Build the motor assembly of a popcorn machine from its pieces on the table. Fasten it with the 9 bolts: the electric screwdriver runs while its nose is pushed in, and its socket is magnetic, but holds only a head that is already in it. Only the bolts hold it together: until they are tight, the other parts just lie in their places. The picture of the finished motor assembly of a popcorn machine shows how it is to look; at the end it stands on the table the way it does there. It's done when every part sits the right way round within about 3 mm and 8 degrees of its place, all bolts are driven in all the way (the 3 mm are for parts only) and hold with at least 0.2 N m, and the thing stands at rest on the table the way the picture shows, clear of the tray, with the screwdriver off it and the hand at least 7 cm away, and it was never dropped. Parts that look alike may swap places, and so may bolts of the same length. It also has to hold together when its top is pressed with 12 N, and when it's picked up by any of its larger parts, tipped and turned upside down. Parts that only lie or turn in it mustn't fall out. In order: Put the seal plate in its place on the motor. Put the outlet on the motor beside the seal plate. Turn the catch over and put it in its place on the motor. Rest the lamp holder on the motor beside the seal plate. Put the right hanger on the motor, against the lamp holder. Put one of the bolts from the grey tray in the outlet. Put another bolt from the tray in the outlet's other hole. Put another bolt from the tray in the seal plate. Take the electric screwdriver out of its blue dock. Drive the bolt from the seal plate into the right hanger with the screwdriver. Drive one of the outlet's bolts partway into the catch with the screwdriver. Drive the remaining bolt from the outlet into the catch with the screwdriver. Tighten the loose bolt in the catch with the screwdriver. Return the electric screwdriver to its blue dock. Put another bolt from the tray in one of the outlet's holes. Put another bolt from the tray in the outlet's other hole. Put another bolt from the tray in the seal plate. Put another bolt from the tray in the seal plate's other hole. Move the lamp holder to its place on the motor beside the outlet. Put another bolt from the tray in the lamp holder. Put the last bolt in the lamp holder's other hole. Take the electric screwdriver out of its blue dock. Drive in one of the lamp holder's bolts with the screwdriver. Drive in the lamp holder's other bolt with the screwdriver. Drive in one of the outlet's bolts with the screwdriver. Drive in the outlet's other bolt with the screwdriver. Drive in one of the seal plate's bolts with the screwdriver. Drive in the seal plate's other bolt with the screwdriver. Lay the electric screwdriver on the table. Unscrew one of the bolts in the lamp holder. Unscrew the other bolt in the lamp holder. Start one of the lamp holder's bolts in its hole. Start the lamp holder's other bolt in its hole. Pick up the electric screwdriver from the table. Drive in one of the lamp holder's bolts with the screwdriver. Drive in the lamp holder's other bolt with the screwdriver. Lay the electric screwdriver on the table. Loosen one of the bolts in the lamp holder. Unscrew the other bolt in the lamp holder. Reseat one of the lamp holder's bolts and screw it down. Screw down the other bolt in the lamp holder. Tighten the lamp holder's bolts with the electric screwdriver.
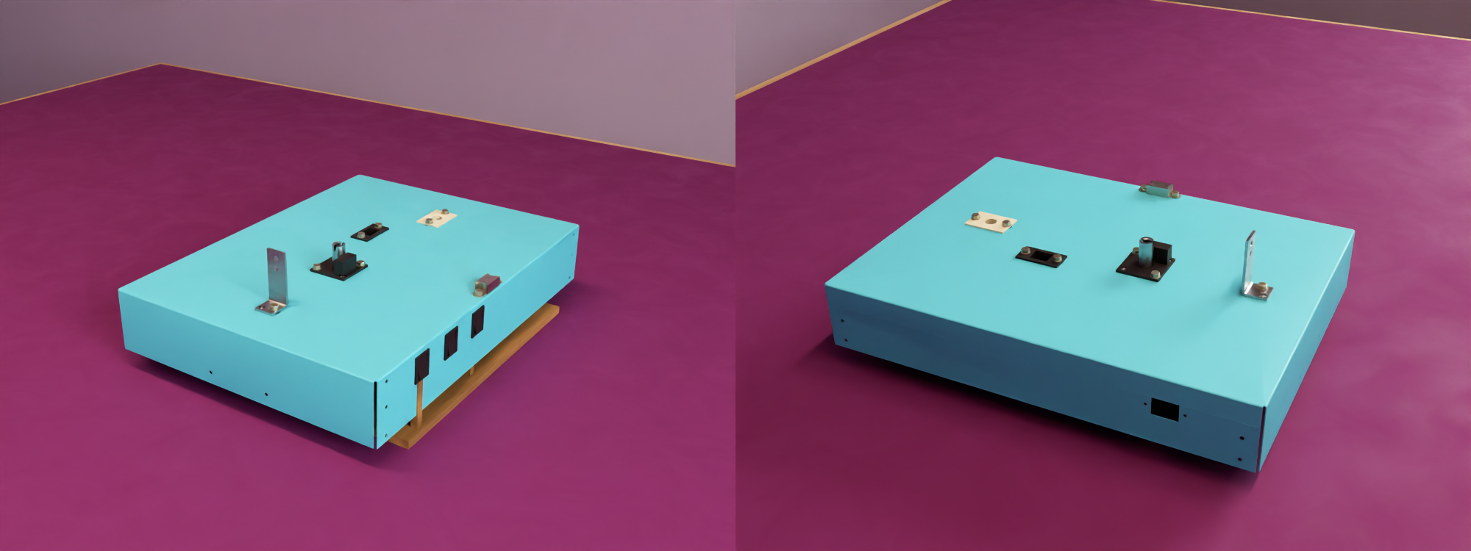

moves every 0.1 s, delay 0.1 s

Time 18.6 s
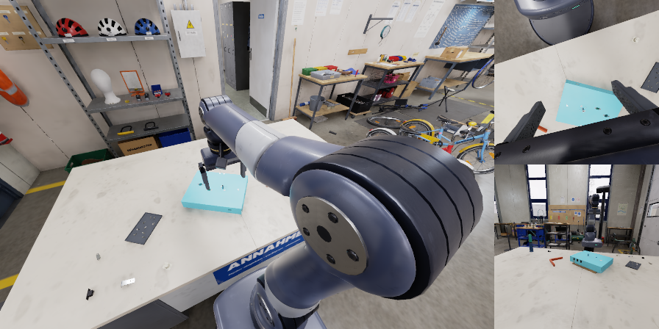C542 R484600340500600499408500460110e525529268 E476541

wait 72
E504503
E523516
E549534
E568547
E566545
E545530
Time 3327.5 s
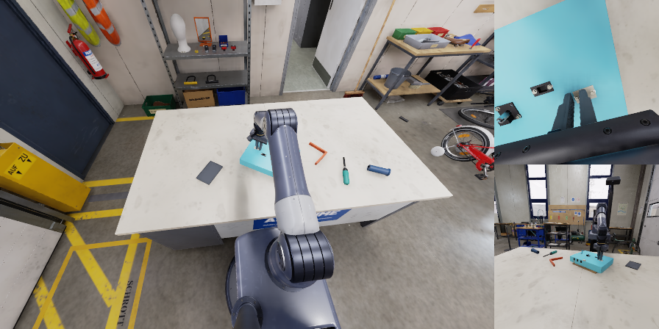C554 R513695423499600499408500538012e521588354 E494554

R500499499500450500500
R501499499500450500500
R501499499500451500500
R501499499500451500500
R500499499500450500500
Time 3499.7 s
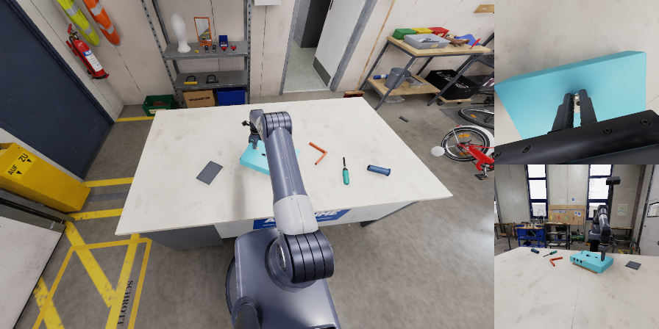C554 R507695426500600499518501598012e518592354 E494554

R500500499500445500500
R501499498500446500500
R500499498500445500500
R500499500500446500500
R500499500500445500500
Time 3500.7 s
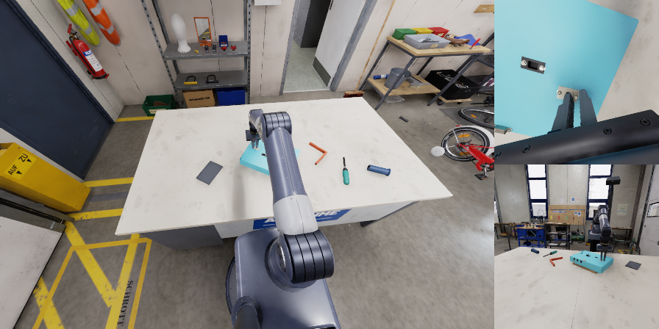C554 R507695426500600499403500476012e517592354 E494554

R500499499500445500500
R501499499500445500500
R501499499500445500500
R501499500500446500500
R501499500500446500500
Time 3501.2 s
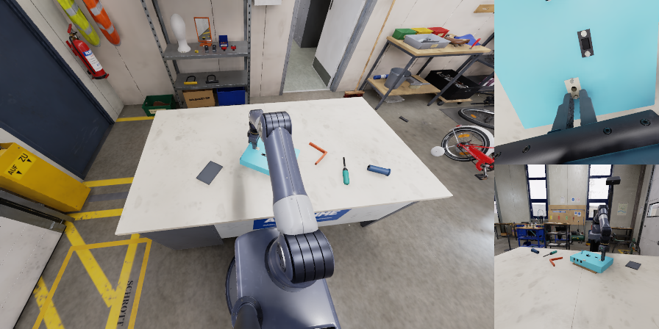C554 R507695426500600499472499404012e517592354 E494554

R501499499500445500500
R501499499500453500500
R500500499500475500500
hold
hold
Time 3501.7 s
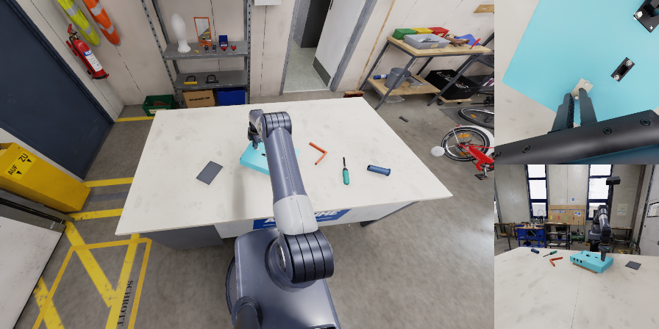C554 R507695426500600499545499411012e517592354 E494554

R501499499
hold
hold
hold
hold
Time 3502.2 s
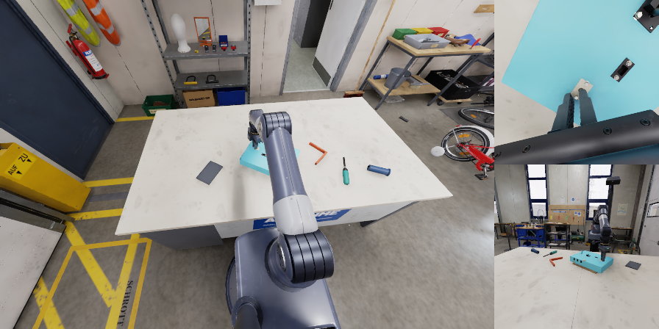C554 R507695426500600499544499410012e517592354 E494554

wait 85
R500498499
hold
R500498500
hold
hold
hold
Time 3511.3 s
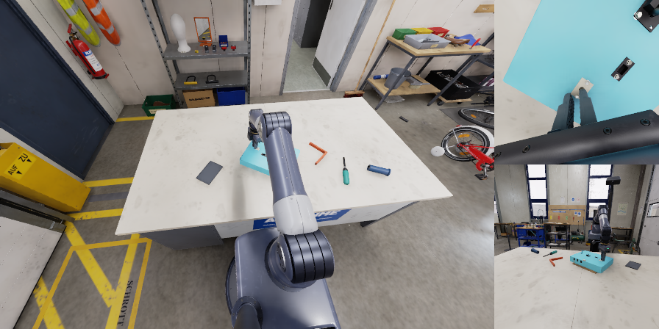C554 R507695426500600499544499410012e517592354 E494554

hold
hold
hold
hold
hold
hold
hold
hold
hold
hold
hold
hold
hold
hold
hold
hold
hold
hold
hold
hold
hold
hold
hold
hold
hold
hold
hold
R501500499
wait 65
R501499500500494500500
R501499500500479500500
R501499499500467500500
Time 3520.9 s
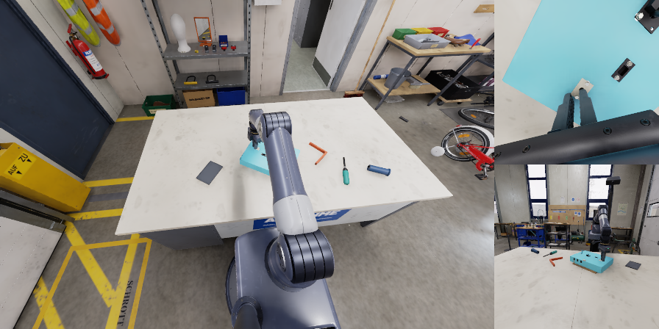C554 R507695426500600499552499414012e518592355 E494554

R501499499500463500500
R501499499500468500500
R500499499500483500500
hold
hold
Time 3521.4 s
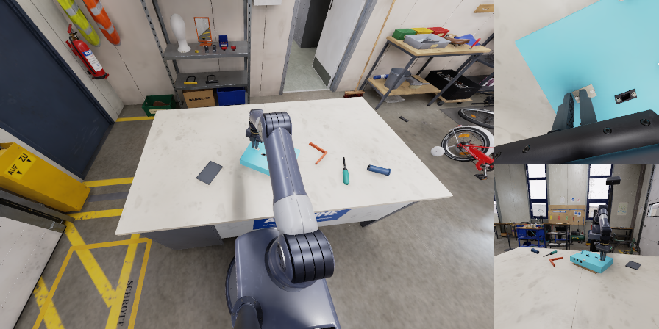C554 R507695426501600499586499449012e518592354 E494554

R501499499500500501500
hold
hold
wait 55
R500500499
hold
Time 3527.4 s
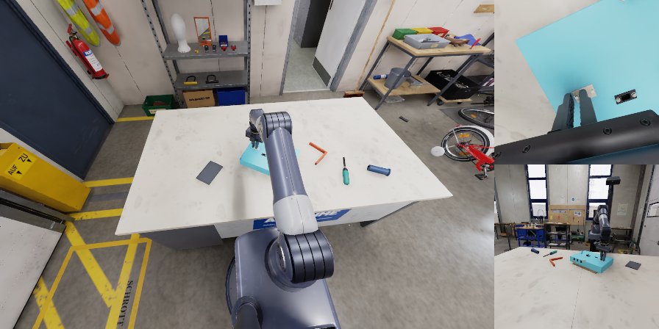C554 R507695426500600499586500449012e518592354 E494554

R500500499
hold
hold
hold
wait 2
R500499499
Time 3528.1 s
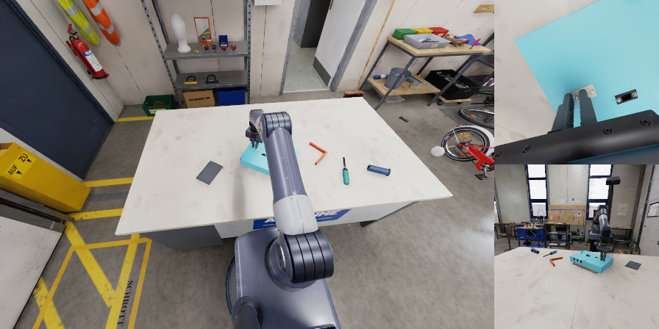C554 R507695426500600499586500449012e518592355 E494554

hold
hold
hold
hold
hold
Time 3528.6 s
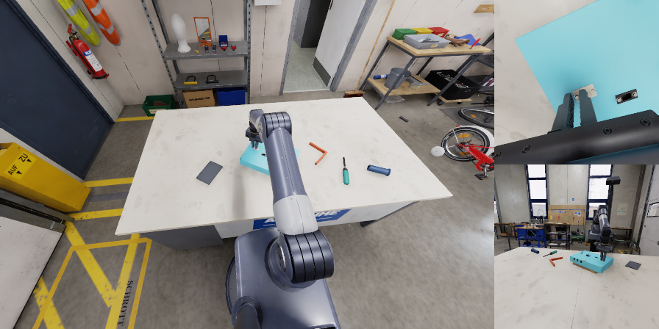C554 R507695426500600499586500449012e518592354 E494554

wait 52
R501498499
hold
hold
R500499499
hold
hold
hold
hold
hold
hold
hold
hold
hold
hold
hold
hold
hold
hold
hold
hold
hold
hold
hold
hold
hold
hold
hold
hold
hold
hold
hold
R501499499500500500488
hold
hold
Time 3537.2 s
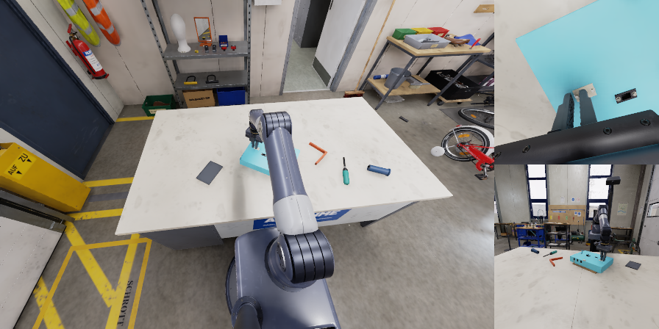C554 R507695426500600499586499449006e518592354 E494554

hold
hold
hold
hold
hold
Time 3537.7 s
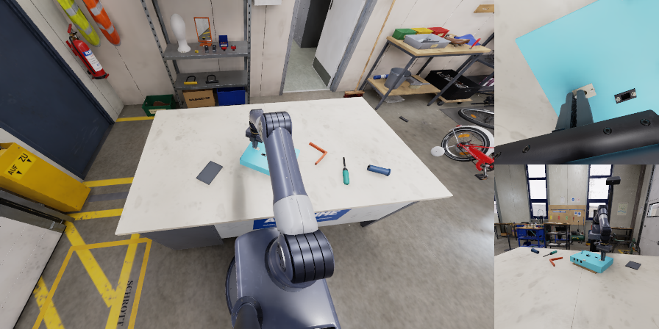C554 R507695426500600499586499449005e518592354 E494554

hold
hold
hold
hold
hold
